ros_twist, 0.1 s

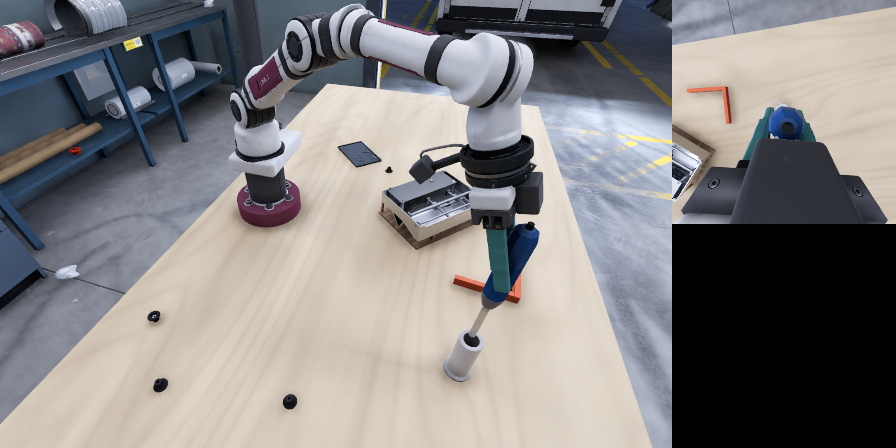R 521 -316 261, 34 -10 -93, -27 -96 0, 29. Camera 400 -648 591, -23 71 -66, 95 30 0

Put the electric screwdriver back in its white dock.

twist: {linear: {x: -0.006, y: -0.004, z: -0.045}, angular: {x: 0.00, y: 0.00, z: 0.00}}
gripper: {position: 0.000}
